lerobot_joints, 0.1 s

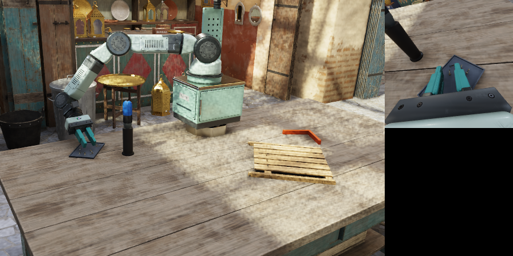R joints 117 83 12 62 41 74 37, -13 -560 38, 86 9 -50, 10 -99 0, 28. Camera 1391 -1048 645, -77 54 -35, 56 83 4
{"j1.pos": 116.6, "j2.pos": 83.1, "j3.pos": 12.0, "j4.pos": 61.9, "j5.pos": 40.6, "j6.pos": 74.4, "j7.pos": 36.9, "grip.pos": 30}

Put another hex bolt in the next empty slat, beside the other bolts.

{"j1.pos": 115.6, "j2.pos": 84.5, "j3.pos": 11.6, "j4.pos": 59.0, "j5.pos": 39.3, "j6.pos": 76.6, "j7.pos": 37.1, "grip.pos": 12}
